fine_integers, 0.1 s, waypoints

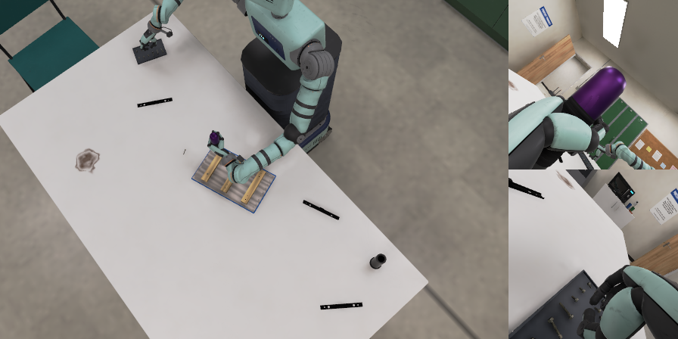R 431 -506 32, 7 -2 -100, 97 -22 7, 2, tips 15 29 90, 15 50 92, 6 36 62. L 491 113 194, -65 -72 23, -76 63 -17, 0, tips 31 -52 87, 17 -28 63, 4 -27 62. Base. Camera 833 875 1909, -19 -29 -94, -76 65 -5
43134,-50598,3189,24056,19288,666,170,1466,2904,9008,1496,5034,9217,565,3632,6193,49123,11276,19440,4516,-13176,8524,0,3092,-5196,8688,1659,-2771,6261,442,-2664,6165,0,0,0

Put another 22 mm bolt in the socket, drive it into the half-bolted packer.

43163,-50566,3180,23984,19315,628,169,1460,2913,9013,1472,5022,9205,563,3639,6210,49119,11243,19033,4441,-12973,8554,0,2846,-6257,8032,1751,-3778,4063,391,-3768,4766,-6,-114,0
